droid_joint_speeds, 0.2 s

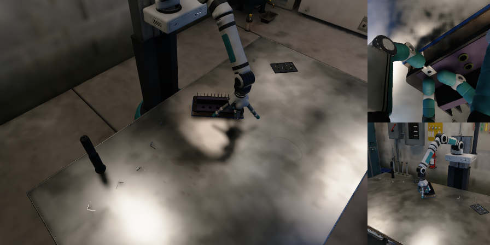R joints 11 67 72 6 48 -147, 664 -99 36, -9 10 -99, -66 74 13, 25, tips 0 -22 133, 113 -37 129, 12 16 131, -12 16 131, -111 -36 131. Torso joints 755. Base. Camera 1099 -891 973, -47 45 -76, 70 71 -1

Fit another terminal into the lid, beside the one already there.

[0.00, 0.00, -0.01, 0.00, 0.00, 0.00, 0.88, 0.000, 0.007, 0.001, 0.000, 0.000, 0.000, -0.004, -0.007, -0.001, 0.004, -0.007, -0.001, 0.000, 0.000, 0.000, 0.000, 0.000, 0.000, 0.00]
